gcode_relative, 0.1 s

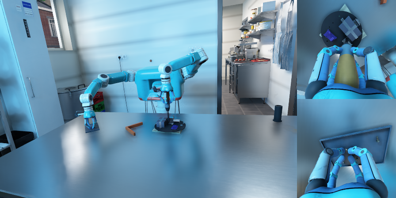R 633 -367 16, 6 5 -100, -95 30 -4, 15, tips 0 -14 123, 14 0 123, 0 14 123, -15 0 123. L 525 183 176, -3 -1 -100, 1 -100 1, 27, tips 0 22 122, 20 0 122, 0 -18 122, -19 0 122. Base. Camera 1597 447 483, -91 -33 -24, -32 94 -9

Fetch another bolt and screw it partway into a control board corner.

T1 G91 G1 X0.0 Y0.0 Z0.0 A0.0 B0.0 C0.0 S15.6
T2 G91 G1 X-0.5 Y0.0 Z-1.7 A0.0 B0.0 C0.0 S11.7
T2 M100 (thumb) 0.0 0.0 -1.0
T2 M100 (index) 0.0 0.0 -1.0
T2 M100 (ring) 0.0 0.0 -1.0
